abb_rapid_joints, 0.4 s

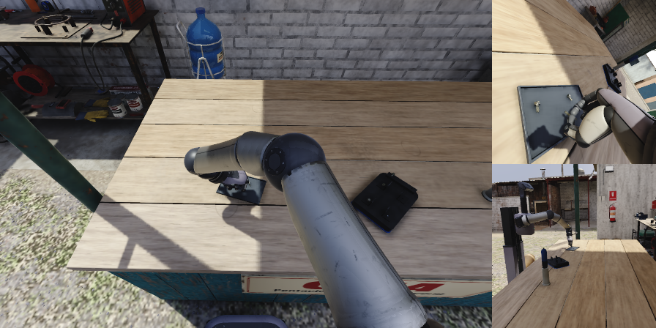R joints 107 -15 39 67 -70 -80 145, 515 29 20, 0 0 -100, 23 -97 0, 0, tips 15 33 90, 16 45 91, 6 37 55, -9 36 49. Torso joints 695. Base. Head 0 50. Camera 128 0 604, 64 0 -77, 0 -100 0
MoveAbsJ [106.6,-14.6,38.7,67.2,-70.1,-80.0,144.8], vmax, fine, tool0;
g_MoveTo 0.0;
Set_thumb [14.9,33.3,89.8];
Set_index [15.9,45.3,90.8];
Set_middle [5.7,37.4,55.3];
Set_ring [-8.7,35.6,49.0];
Set_torso [695.2];
Set_base [0.0,0.0,0.0];
Set_head [0.0,49.9];

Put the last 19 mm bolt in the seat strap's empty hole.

MoveAbsJ [110.7,-10.7,38.3,74.2,-71.7,-77.5,141.7], vmax, fine, tool0;
Set_thumb [15.4,35.5,88.8];
Set_index [16.7,42.9,89.6];
Set_middle [5.6,37.6,55.0];
Set_ring [-8.7,35.6,48.9];
Set_base [0.0,0.2,0.0];
